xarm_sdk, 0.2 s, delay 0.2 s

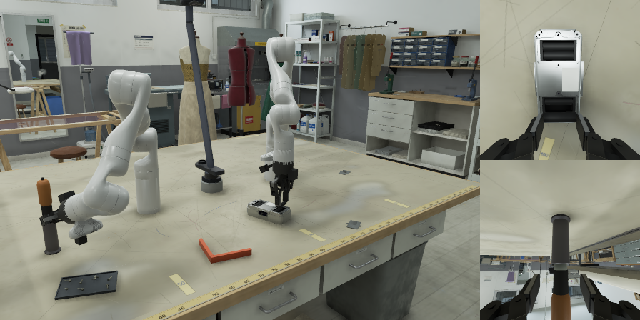R 259 -690 135, -88 -23 -42, 26 -97 0, 59. L 439 34 88, 0 0 -100, -29 96 0, 47. Camera 1424 -866 599, -78 56 -27, 58 81 0
right.set_servo_cartesian([258.9, -690.4, 135.4, -179.8, 64.9, 15.0])
right.set_gripper_position(582)
left.set_servo_cartesian([439.3, 33.7, 88.4, 179.9, -0.2, -163.2])
left.set_gripper_position(471)

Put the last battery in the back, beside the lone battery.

right.set_servo_cartesian([258.7, -690.5, 135.3, -179.8, 65.0, 15.0])
left.set_servo_cartesian([439.6, 32.3, 87.0, 180.0, -0.2, -162.9])
left.set_gripper_position(384)
